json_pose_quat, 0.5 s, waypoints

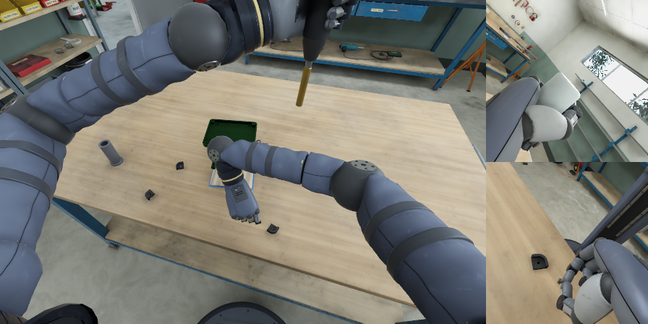R 414 14 55, 8 -19 -98, -91 -42 1, 0, tips 18 38 106, 19 51 108, 7 45 63, -10 43 56, -22 42 51. L 454 -111 582, -26 -96 9, -95 24 -19, 0, tips 37 -65 102, 20 -35 73, 5 -33 73, -9 -28 70, -20 -28 68. Base. Head 7 50. Camera 127 9 637, 64 8 -77, 12 -99 0
{"right": {"position": [0.414, 0.014, 0.055], "rotation": [0.058, 0.839, -0.534, 0.085], "gripper": 0.000, "thumb": [0.018, 0.038, 0.106], "index": [0.019, 0.051, 0.108], "middle": [0.007, 0.045, 0.063], "ring": [-0.010, 0.043, 0.056], "little": [-0.022, 0.042, 0.051]}, "left": {"position": [0.454, -0.111, 0.582], "rotation": [0.541, 0.359, -0.572, 0.502], "gripper": 0.000, "thumb": [0.037, -0.065, 0.102], "index": [0.020, -0.035, 0.073], "middle": [0.005, -0.033, 0.073], "ring": [-0.009, -0.028, 0.070], "little": [-0.020, -0.028, 0.068]}, "base": [0.000, 0.000, 0.000], "head": [0.123, 0.873]}

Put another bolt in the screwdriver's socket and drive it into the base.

{"right": {"position": [0.403, 0.011, 0.092], "rotation": [0.088, 0.729, -0.677, 0.045], "gripper": 0.001, "thumb": [0.020, 0.052, 0.098], "index": [0.022, 0.037, 0.097], "little": [-0.021, 0.042, 0.051]}, "left": {"position": [0.454, -0.112, 0.582], "rotation": [0.535, 0.359, -0.577, 0.502], "thumb": [0.034, -0.074, 0.097], "index": [0.021, -0.044, 0.051], "middle": [0.005, -0.044, 0.054], "ring": [-0.011, -0.042, 0.049], "little": [-0.022, -0.039, 0.049]}, "base": [0.000, 0.000, 0.001]}
